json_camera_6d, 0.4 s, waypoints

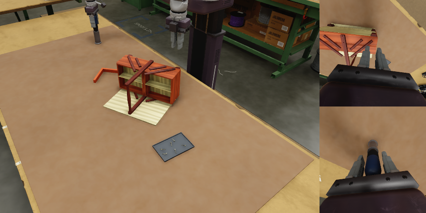R -437 -558 1700, 1 77 64, -14 63 -76, 52. L 77 -273 1122, 0 77 64, 85 34 -41, 20. Base. Camera 802, 0 -77 -64
{"right": {"position": [-0.437, -0.558, 1.700], "rotation": [0.990, 0.079, -0.112, -0.137, 0.635, -0.760], "gripper": 0.052}, "left": {"position": [0.077, -0.273, 1.122], "rotation": [0.527, -0.546, 0.651, 0.850, 0.337, -0.406], "gripper": 0.020}, "base": [0.000, 0.000, 0.000]}

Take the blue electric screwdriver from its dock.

{"right": {"position": [-0.437, -0.550, 1.706], "rotation": [0.990, 0.084, -0.109, -0.138, 0.634, -0.761], "gripper": 0.052}, "left": {"position": [0.077, -0.273, 1.122], "rotation": [0.527, -0.546, 0.651, 0.850, 0.337, -0.406], "gripper": 0.020}, "base": [0.000, 0.000, 0.000]}
